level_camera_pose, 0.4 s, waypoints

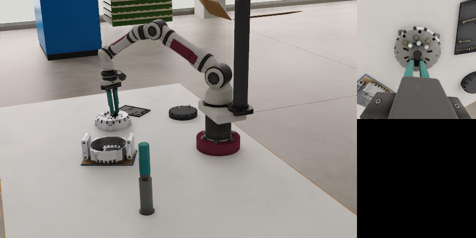R -293 725 1982, 8 99 -8, 73 0 69, 15. Camera 1561, -1 36 93, 100 2 0
R427681746508599492573500569015

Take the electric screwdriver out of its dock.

R427677746508599492573500569044
